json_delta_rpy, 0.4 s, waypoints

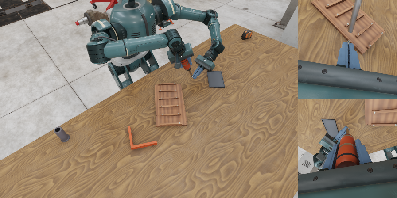R 439 20 253, 0 47 -88, -57 -72 -38, 36. L 435 114 101, -1 -81 -58, -100 0 0, 2. Base. Camera 920 -545 851, -54 36 -76, 62 78 -7

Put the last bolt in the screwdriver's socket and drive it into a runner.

{"right": {"position": {"x": -0.2, "y": -0.1, "z": 1.1}, "rotation": {"roll": 0.1, "pitch": 0.0, "yaw": 0.0}, "grip": 0.00}, "left": {"position": {"x": 2.2, "y": -9.2, "z": 14.9}, "grip": 0.00}, "base": {"forward": 0.1, "left": 0.1, "turn_left": 0.0}}
